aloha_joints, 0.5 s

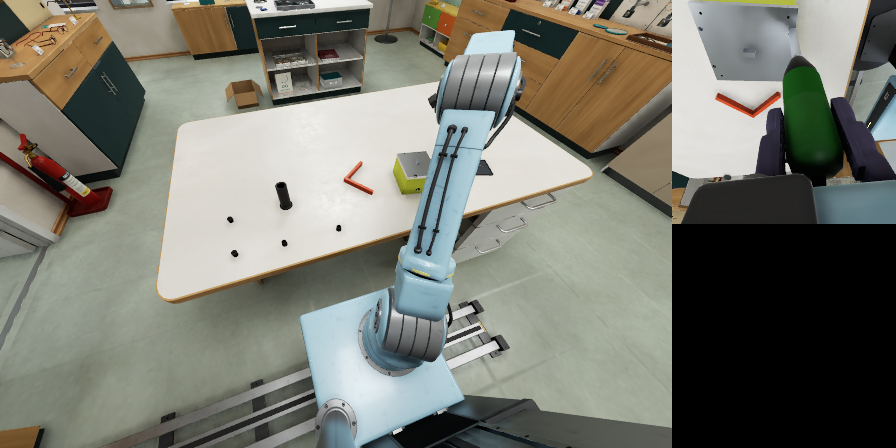R joints 30 37 -19 69 -14 101 4, 511 -350 1008, -1 18 -98, -100 -9 -1, 36. Torso joints 430. Base. Camera 9 163 1407, 55 -17 -81, -30 -95 0
[0.525, 0.654, -0.327, 1.201, -0.236, 1.763, 0.073, 0.51, 0.430, 0.000, 0.000, 0.000]

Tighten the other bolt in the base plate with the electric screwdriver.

[0.524, 0.657, -0.328, 1.210, -0.229, 1.748, 0.078, 0.37, 0.430, 0.000, 0.000, 0.000]
